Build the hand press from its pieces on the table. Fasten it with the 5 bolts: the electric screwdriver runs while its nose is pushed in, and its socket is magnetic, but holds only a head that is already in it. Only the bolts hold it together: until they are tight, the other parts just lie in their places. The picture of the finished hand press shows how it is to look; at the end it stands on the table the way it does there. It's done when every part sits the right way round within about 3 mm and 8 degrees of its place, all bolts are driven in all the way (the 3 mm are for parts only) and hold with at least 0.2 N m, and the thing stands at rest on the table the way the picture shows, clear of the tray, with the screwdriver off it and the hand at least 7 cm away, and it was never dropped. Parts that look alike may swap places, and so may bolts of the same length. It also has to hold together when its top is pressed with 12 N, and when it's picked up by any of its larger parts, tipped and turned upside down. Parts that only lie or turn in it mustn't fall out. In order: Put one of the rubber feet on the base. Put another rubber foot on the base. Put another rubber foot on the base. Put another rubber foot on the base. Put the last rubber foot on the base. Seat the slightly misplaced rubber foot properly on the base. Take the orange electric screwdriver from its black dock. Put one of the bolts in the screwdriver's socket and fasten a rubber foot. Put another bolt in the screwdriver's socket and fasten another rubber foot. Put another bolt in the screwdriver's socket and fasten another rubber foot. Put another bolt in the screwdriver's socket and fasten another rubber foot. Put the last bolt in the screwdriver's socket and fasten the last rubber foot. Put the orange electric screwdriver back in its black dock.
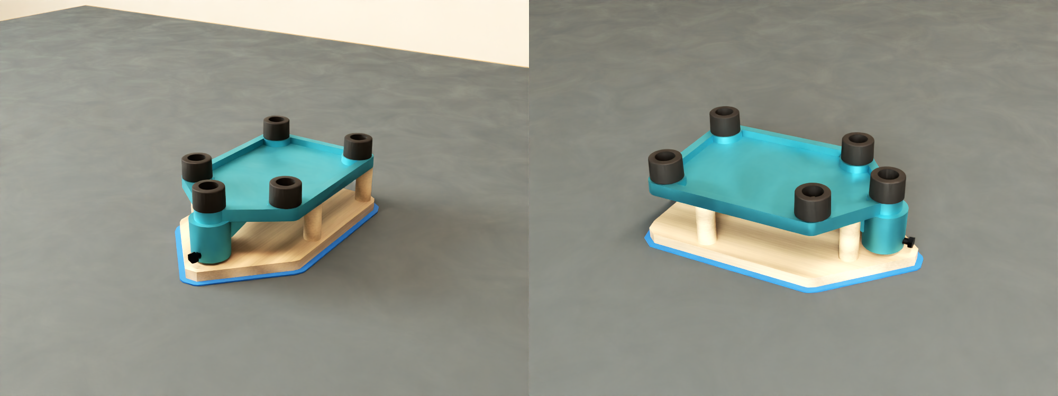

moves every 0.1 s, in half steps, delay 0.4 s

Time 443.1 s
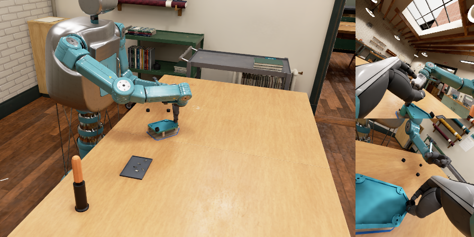C527 R505682607498600501488498599008t515529624i516560625m507545563e445628562 L493658635475500403412542523025t515481624i515425625m506457574e421666717

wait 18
Rt500510497
hold
hold
hold
hold
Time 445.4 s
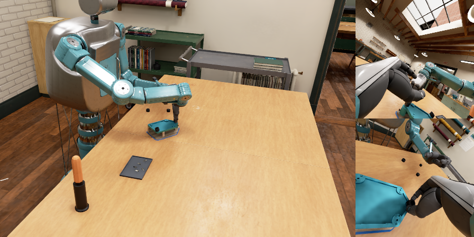C527 R505682607499600501488498599008t515529624i516560625m507545563e444630564 L493658635475500403412542523025t515481624i515425625m506457574e421666717

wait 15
Rt500507499i501494499
Rt500502500i500498500
Rt500499500i500501500
Rt500499500
Rt500498500i500502500
Rt500498500i500502500
Rt500494500i500507500m500500502
Rt500493500i500507500m500499505
Rt500493500m500497506
Rt500494500m500499507
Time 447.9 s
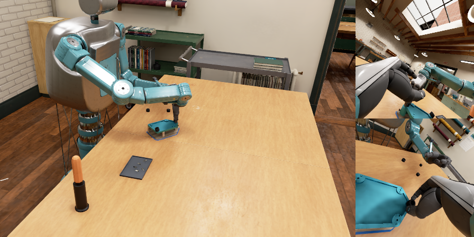C527 R505682607499600501488498599011t515527624i516562625m507545563e444630564 L493658635475500403412542523025t515481624i515425625m506457574e421666717

R500500498t500495501i500501500m500500506 L500500502
R500494498m499501505 L504502514
R500486500t500492501i499505500 L508502529
R500474502t500497500 L512500543
R498466502t500501500 L514498555
